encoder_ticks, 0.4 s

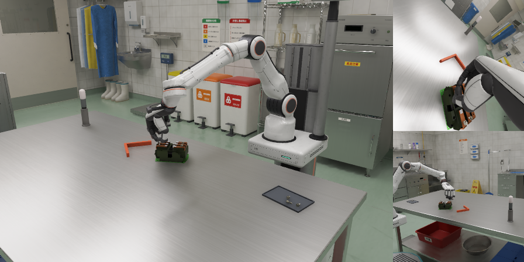R joints 14 32 83 -66 88 73, 620 -285 83, -11 0 -99, -19 -98 2, 0, tips 24 55 154, 26 78 157, 9 62 101, -14 58 90, -30 56 81. Torso joints 367. Base. Camera 1534 720 598, -72 -62 -33, -65 76 -1
2210,2410,2987,1296,3048,2884,0,24,55,154,26,78,157,9,62,101,-14,58,90,-30,56,81,367,0,0,2048

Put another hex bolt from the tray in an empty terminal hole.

2210,2408,2987,1296,3049,2882,0,25,56,154,26,77,156,9,62,101,-14,58,90,-30,56,81,361,0,0,2048
